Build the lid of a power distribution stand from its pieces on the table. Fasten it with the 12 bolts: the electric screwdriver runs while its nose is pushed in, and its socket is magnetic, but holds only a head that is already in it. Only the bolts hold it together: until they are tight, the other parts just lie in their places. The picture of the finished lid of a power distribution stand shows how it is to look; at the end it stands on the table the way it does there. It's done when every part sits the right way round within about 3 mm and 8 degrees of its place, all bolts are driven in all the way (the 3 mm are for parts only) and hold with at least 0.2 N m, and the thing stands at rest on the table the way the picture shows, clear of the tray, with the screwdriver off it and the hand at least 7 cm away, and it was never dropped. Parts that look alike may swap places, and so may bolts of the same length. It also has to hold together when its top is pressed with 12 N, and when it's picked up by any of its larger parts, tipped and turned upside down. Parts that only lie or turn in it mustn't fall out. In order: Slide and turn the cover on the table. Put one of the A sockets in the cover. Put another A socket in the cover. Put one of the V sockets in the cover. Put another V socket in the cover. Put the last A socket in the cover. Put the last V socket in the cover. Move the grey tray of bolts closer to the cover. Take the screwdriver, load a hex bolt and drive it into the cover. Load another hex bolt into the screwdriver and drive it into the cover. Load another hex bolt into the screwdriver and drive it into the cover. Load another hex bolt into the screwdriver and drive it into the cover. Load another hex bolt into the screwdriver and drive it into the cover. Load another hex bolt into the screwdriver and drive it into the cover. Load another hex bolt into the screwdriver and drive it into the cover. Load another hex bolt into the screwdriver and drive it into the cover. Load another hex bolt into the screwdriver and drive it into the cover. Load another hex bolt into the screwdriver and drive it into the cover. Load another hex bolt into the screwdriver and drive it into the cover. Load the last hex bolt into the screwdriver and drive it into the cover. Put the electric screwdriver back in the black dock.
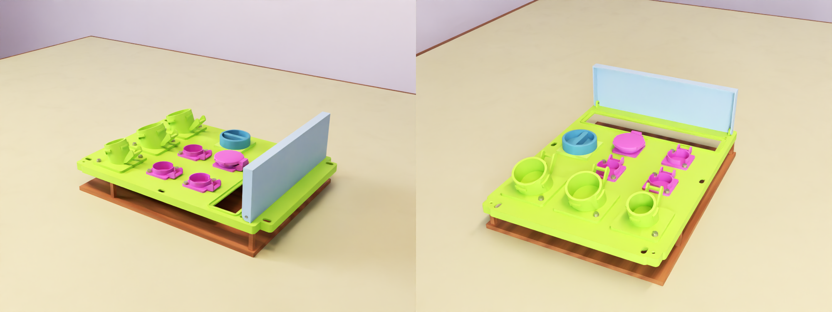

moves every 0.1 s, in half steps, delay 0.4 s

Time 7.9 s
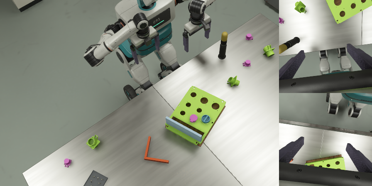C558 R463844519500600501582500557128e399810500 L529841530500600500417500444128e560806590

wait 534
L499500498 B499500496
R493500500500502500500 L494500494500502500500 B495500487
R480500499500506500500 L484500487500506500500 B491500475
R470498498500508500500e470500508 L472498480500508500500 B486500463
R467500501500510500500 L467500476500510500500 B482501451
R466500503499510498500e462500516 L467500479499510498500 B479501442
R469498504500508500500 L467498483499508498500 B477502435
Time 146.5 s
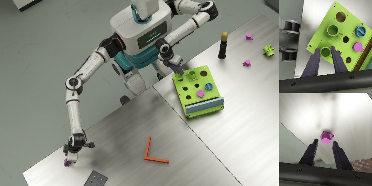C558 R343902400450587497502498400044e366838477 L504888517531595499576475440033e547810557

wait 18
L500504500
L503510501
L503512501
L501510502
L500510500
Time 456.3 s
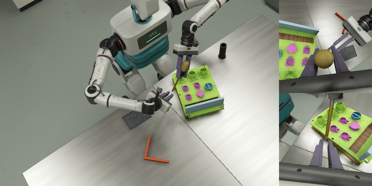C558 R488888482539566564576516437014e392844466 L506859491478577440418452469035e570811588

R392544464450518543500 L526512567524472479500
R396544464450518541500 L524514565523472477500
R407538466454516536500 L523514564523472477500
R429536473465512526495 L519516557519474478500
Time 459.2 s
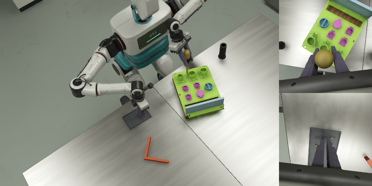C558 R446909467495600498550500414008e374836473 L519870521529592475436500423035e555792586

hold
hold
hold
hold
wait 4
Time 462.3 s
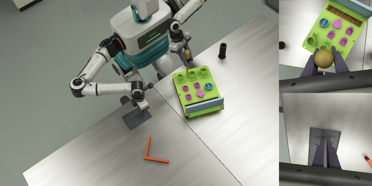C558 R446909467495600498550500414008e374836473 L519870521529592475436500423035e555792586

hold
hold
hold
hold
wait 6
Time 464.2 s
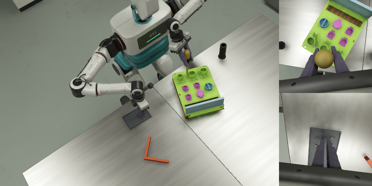C558 R446909467495600498550500414008e374836473 L519870521529592475436500423035e555792586

hold
hold
hold
hold
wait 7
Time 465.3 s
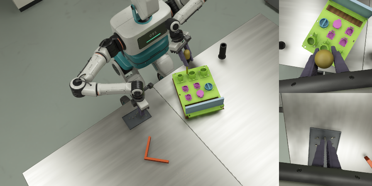C558 R446909467495600498550500414008e374836473 L519870521529592475436500423035e555792586

hold
hold
hold
hold
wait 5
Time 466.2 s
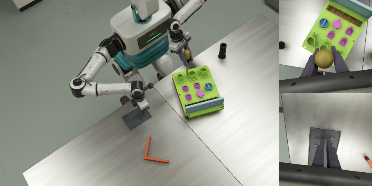C558 R446909467495600498550500414008e374836473 L519870521529592475436500423035e555792586

hold
hold
hold
hold
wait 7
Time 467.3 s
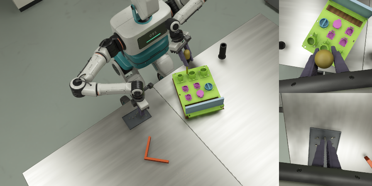C558 R446909467495600498550500414008e374836473 L519870521529592475436500423035e555792586

hold
hold
hold
hold
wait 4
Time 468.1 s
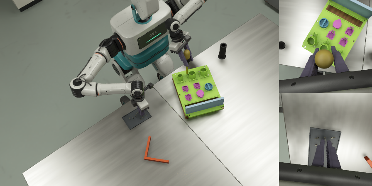C558 R446909467495600498550500414008e374836473 L519870521529592475436500423035e555792586

hold
hold
hold
hold
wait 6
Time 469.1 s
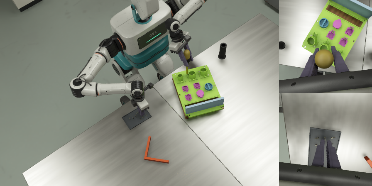C558 R446909467495600498550500414008e374836473 L519870521529592475436500423035e555792586

hold
hold
hold
hold
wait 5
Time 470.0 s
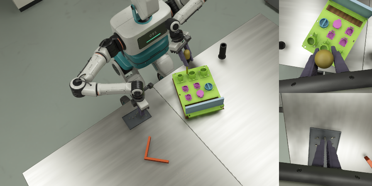C558 R446909467495600498550500414008e374836473 L519870521529592475436500423035e555792586

hold
hold
hold
hold
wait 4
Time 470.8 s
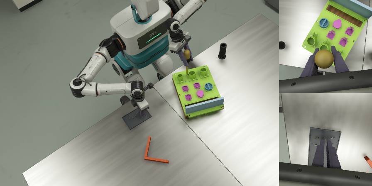C558 R446909467495600498550500414008e374836473 L519870521529592475436500423035e555792586

hold
hold
hold
hold
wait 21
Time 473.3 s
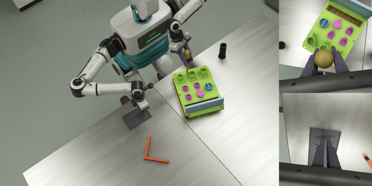C558 R446909467495600498550500414008e374836473 L519870521529592475436500423035e555792586

hold
hold
hold
hold
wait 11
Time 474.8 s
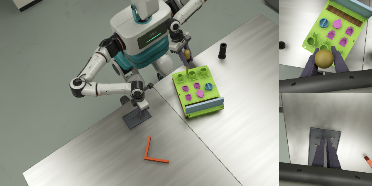C558 R446909467495600498550500414008e374836473 L519870521529592475436500423035e555792586

hold
hold
hold
hold
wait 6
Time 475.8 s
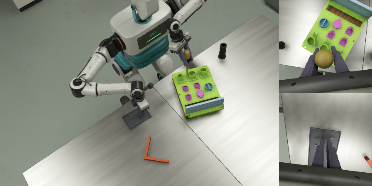C558 R446909467495600498550500414008e374836473 L519870521529592475436500423035e555792586

hold
hold
hold
hold
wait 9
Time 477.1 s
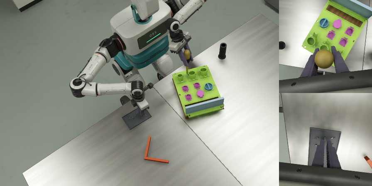C558 R446909467495600498550500414008e374836473 L519870521529592475436500423035e555792586

hold
hold
hold
hold
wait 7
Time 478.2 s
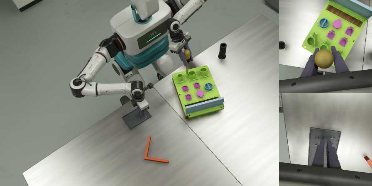C558 R446909467495600498550500414008e374836473 L519870521529592475436500423035e555792586

hold
hold
hold
hold
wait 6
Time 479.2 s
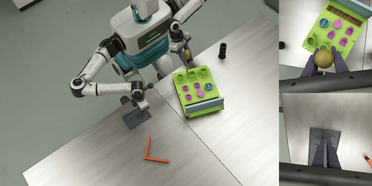C558 R446909467495600498550500414008e374836473 L519870521529592475436500423035e555792586

hold
hold
hold
hold
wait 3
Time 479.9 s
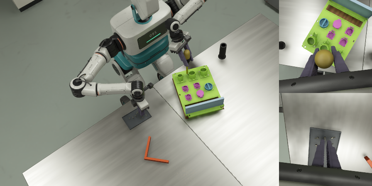C558 R446909467495600498550500414008e374836473 L519870521529592475436500423035e555792586

hold
hold
hold
hold
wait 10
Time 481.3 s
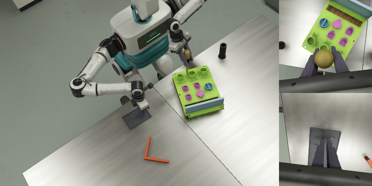C558 R446909467495600498550500414008e374836473 L519870521529592475436500423035e555792586

hold
hold
hold
hold
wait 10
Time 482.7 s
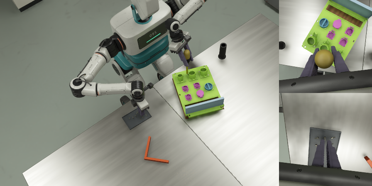C558 R446909467495600498550500414008e374836473 L519870521529592475436500423035e555792586

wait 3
R498504501 L500500500
R497514502500498500500 L503502501
R497518502 L506502501
R498516501500498500500 L503502501
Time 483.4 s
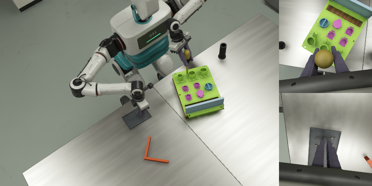C558 R446909467495600498550500414008e374836473 L519870521529592475436500423035e555792586

R500512500500500500492 L501502502
R500506500500500500500 L500502500
L500502500
L498504501
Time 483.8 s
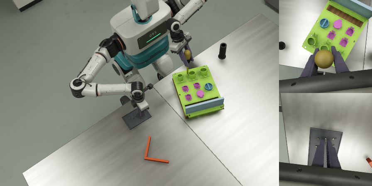C558 R445912467495600498551500414008e374837473 L520871521529592475436500423035e555793586

hold
L500500500
hold
hold
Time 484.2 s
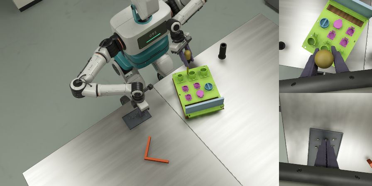C558 R445913467495600498551500414001e374837473 L520872521529592475436500423035e555793586

hold
hold
hold
hold
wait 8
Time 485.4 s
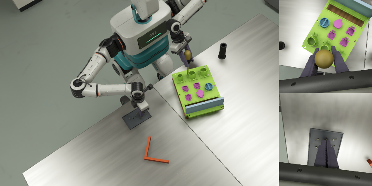C558 R445913467495600498551501414002e374837473 L520872521529592475436500423035e556793585

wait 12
R504496502 L498502501
R509488506 L498508501
R513490508500502500500 L498512501
R513504508 L498516501
R509512506500502500514 L500516500
R505508504500500500512
hold
R500500500
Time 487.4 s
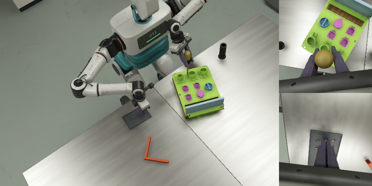C558 R447911468495600498551500414002e375836472 L519873521529592475436499423035e556793585

hold
hold
L503510501
hold
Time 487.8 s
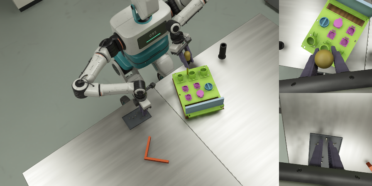C558 R448913470495600498551500414016e377837471 L519874521529592475436500423035e556793584

L502510503
L501510504
L499510503
L498510501
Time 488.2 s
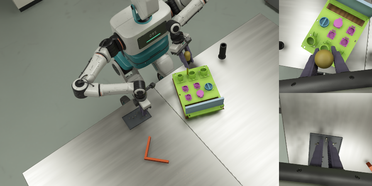C558 R448913470495600498551500414014e377837471 L519874521529592475436500423035e556794585

R500492500500500500495 L497510499
R500478500 L499510498
R500476500 L501510497
R502486499
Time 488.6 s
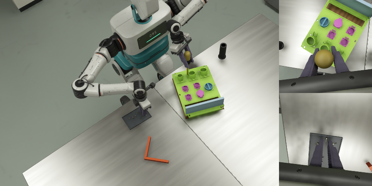C558 R448913469495600498551500414014e377837471 L519874521529592474436499423035e556794585

Re501490502 L502510499
L503510501e501498502
L501510502
hold
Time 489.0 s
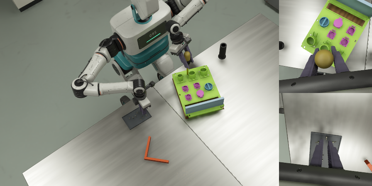C558 R448909470496600498551500414009e376836472 L519874521530592476436500423035e555794584

hold
L500510500
hold
L501510502
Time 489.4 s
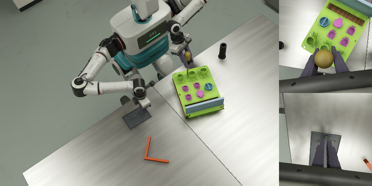C558 R448909469495600498551500414008e377834472 L519875521529592475436500423035e556793584

hold
hold
hold
L500510500
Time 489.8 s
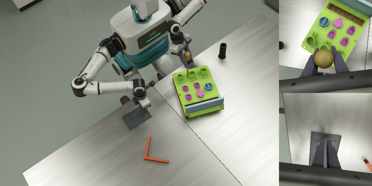C558 R448909470495600498551500414008e377834472 L519875521529592475436500423035e555793584

hold
L501510502
hold
hold
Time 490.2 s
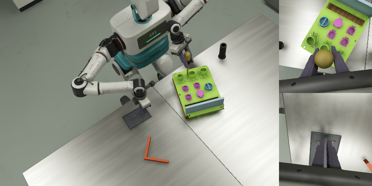C558 R448909469495600498551500414008e377834472 L519875521529592475436500423035e556793584

hold
L500510500
hold
hold
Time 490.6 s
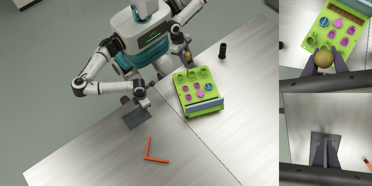C558 R448909469495600498551500414008e377834472 L519875521529592475436500423035e556793584

hold
L498510501
L498510501
hold
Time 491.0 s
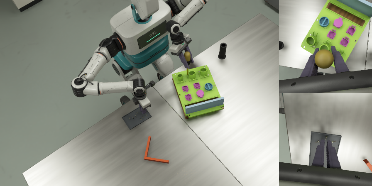C558 R448909469495600498551500414008e377834472 L519875521529592475436500423035e555793584

hold
hold
hold
hold
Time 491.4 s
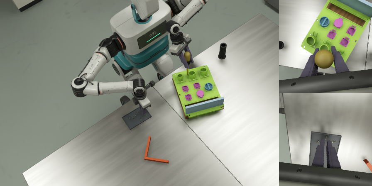C558 R448909469495600498551500414008e377834472 L519875521530592475436500423035e555793584

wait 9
R500502500
R503510501 L500504500501496502500
R503518501 L501498502501492502500
R503520501 L501496502
R500516500500498500492 L499496503500496500500
R500510500 L500494500
L500490500
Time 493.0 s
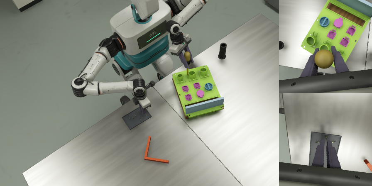C558 R448910470495600498551500414008e377834472 L519875521530592476437500423035e555793584

hold
hold
hold
hold
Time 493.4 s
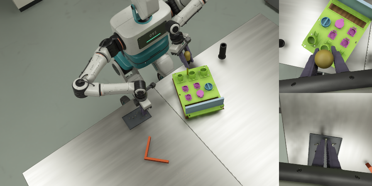C558 R449913470495600498551500414002e377835471 L519874521531592477439500420035e554792584

hold
hold
hold
hold
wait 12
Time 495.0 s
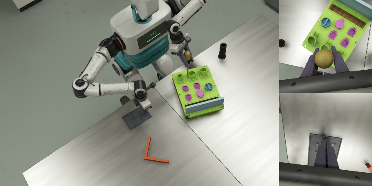C558 R449913470495600498551500414002e377835471 L520873521530592477439500420035e554792584

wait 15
R501494502502500499500 L498492501
R508476504503500498500 L497474502
R520462508508498490500 L493458497499500503500
R542462515520496479500 L490456485496496508500
R564466520532494469500 L485464467490492514500
R582470525538492460500 L479474440485486524500e503508498
R592472530539490454500 L475482420480482535500
R597474529540490452500 L472482411478480539500
